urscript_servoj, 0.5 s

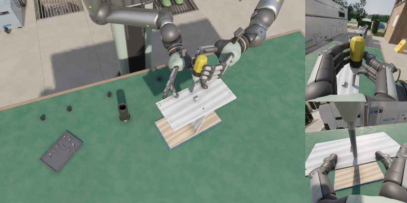R joints -7 -6 -56 102 60 -17 74, 508 52 965, 95 0 -31, 0 -100 -1, 97, tips 0 -58 145, 23 101 130, 0 57 146, -23 97 134. L joints 64 62 -100 110 14 29 155, 516 59 1107, 25 -97 -1, -97 -25 1, 27, tips 0 24 145, 23 -21 147, 0 -21 146, -23 -21 146. Torso joints 834. Base. Camera 863 -233 1634, -46 18 -87, 33 94 2
servoj([-0.1191, -0.1000, -0.9829, 1.7819, 1.0435, -0.3032, 1.2969]) # right
rq_move(58) # right
set_thumb([0.000, -0.058, 0.145]) # right
set_index([0.023, 0.101, 0.130]) # right
set_middle([0.000, 0.057, 0.146]) # right
set_ring([-0.023, 0.097, 0.134]) # right
servoj([1.1120, 1.0779, -1.7389, 1.9172, 0.2484, 0.5044, 2.6968]) # left
rq_move(201) # left
set_thumb([0.000, 0.024, 0.145]) # left
set_index([0.023, -0.021, 0.147]) # left
set_middle([0.000, -0.021, 0.146]) # left
set_ring([-0.023, -0.021, 0.146]) # left
set_torso([0.834])
set_base([0.000, 0.000, 0.0000])

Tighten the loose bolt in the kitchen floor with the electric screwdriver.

servoj([-0.1187, -0.1003, -0.9820, 1.7794, 1.0432, -0.3056, 1.2967]) # right
set_thumb([0.000, -0.059, 0.145]) # right
set_ring([-0.023, 0.101, 0.130]) # right
servoj([1.1063, 1.0729, -1.7403, 1.9092, 0.2498, 0.5066, 2.6941]) # left
rq_move(231) # left
set_thumb([0.000, -0.001, 0.134]) # left
set_index([0.023, -0.006, 0.141]) # left
set_middle([0.000, -0.008, 0.142]) # left
set_ring([-0.023, -0.008, 0.142]) # left
set_base([0.000, 0.000, -0.0003])
